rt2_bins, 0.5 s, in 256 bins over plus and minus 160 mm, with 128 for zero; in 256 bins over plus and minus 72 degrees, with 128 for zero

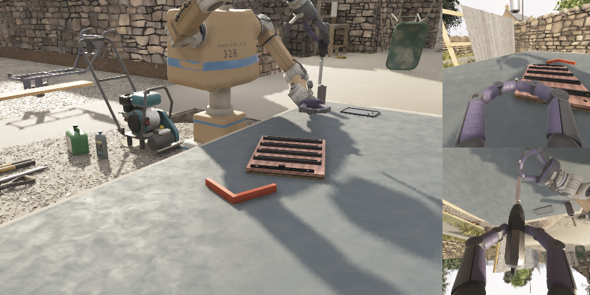R 527 -125 1100, 34 55 -77, -87 50 -3, 22, tips 0 -20 146, 0 19 145. L 533 -122 857, 65 -76 0, -76 -65 0, 0, tips 0 7 129, 0 -6 130. Base. Camera 1091 -1410 1196, -57 75 -33, 79 61 0

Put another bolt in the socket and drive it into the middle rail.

0 127 129 84 129 127 112 241 128 128 128 128 128 128 128 128 128 128 128 141 255 128 128 128 128 128 128 128 128 128
